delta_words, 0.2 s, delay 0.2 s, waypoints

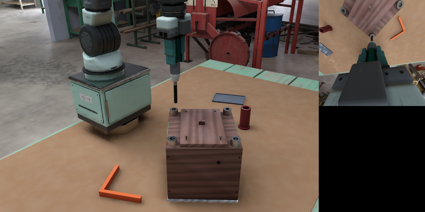R 34 262 827, 1 100 0, -67 1 -74, 29. Camera 634, -2 45 89, 100 4 0

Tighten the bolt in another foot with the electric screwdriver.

R left 5 down 4 away 4 ccw 1 close 29
